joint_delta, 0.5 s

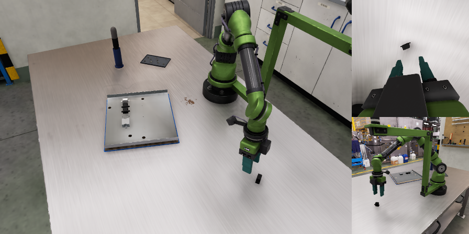R joints -53 36 17 92 -21 58 -61, 184 444 76, -5 10 -99, 90 43 0, 45. Camera 634 802 752, -33 -66 -67, -90 44 0

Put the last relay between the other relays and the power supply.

R503539534459486510409500
